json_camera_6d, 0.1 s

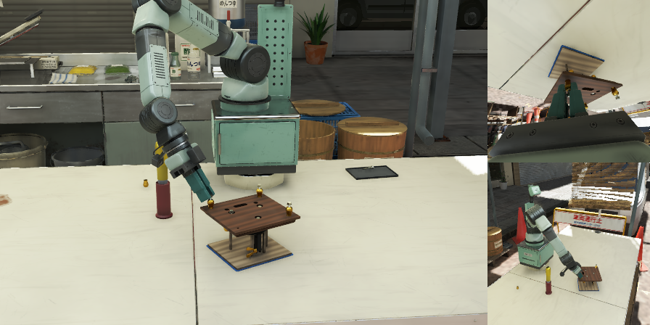R -92 78 1490, 51 86 7, 41 -31 86, 11. Camera 707, 1 -94 -33
{"arm": {"position": [-0.092, 0.078, 1.490], "rotation": [-0.756, 0.412, 0.509, 0.409, -0.311, 0.858], "gripper": 0.011}}

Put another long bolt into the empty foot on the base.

{"arm": {"position": [-0.092, 0.078, 1.490], "rotation": [-0.756, 0.412, 0.509, 0.409, -0.311, 0.858], "gripper": 0.000}}
